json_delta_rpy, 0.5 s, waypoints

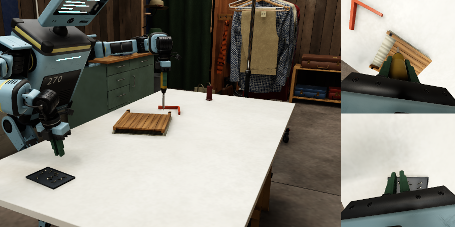R 484 -420 826, -1 20 -98, 99 11 1, 10. L 557 275 976, 0 0 -100, 64 -77 0, 34. Base. Camera 1361 -1259 1328, -43 86 -29, 89 45 2

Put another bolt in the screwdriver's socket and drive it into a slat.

{"right": {"position": {"x": -5.3, "y": -56.4, "z": -6.0}, "rotation": {"roll": -11.5, "pitch": -0.5, "yaw": 0.6}}, "left": {"position": {"x": -0.9, "y": 1.8, "z": 0.0}, "rotation": {"roll": 0.1, "pitch": 0.0, "yaw": 0.0}, "grip": 0.22}, "base": {"forward": 0.3, "left": 0.2, "turn_left": 0.0}}
